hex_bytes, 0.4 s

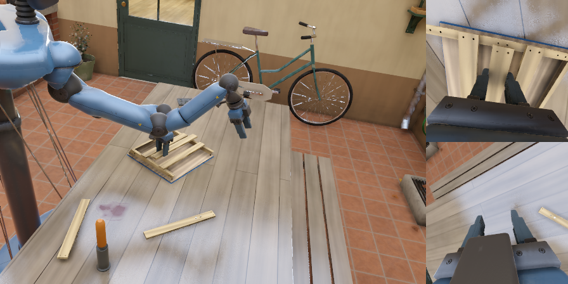R 216 707 1222, 44 90 5, -35 22 -91, 56. L -138 988 1418, 0 100 0, -78 0 62, 34. Base. Camera 1065, 6 54 84, 99 -12 0

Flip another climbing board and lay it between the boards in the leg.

80080080080080080066E85680986B800800800BDE800800800
